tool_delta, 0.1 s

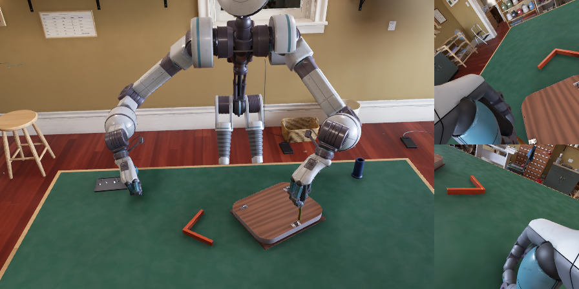R -369 1024 1243, 22 97 6, 14 2 -99, 0, tips 24 49 132, 28 65 135, 8 55 83. L 278 860 995, 0 100 0, 74 0 67, 22, tips 24 -37 153, 34 -79 154, 8 -80 154. Base. Camera 1795, -1 53 85, 100 3 0

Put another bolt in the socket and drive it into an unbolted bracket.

R500500499500500500501t500502499i500499499m500499500 L500500499500500500485t501474491i498513496m500513494 B500500500
